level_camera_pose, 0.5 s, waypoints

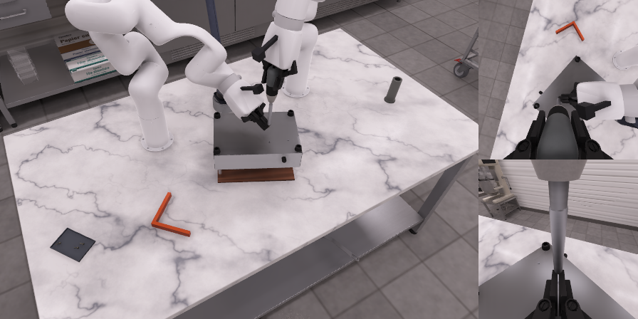R 77 821 887, 66 49 -57, -65 0 -76, 2. L 96 637 870, -20 96 -21, -69 1 72, 36. Camera 1049, 0 75 66, 100 0 0
R519705472566549443435500424002 L524659468480596479431501572036

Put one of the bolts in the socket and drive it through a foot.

R519705472566549443435500424000 L524659468477596482437500578026
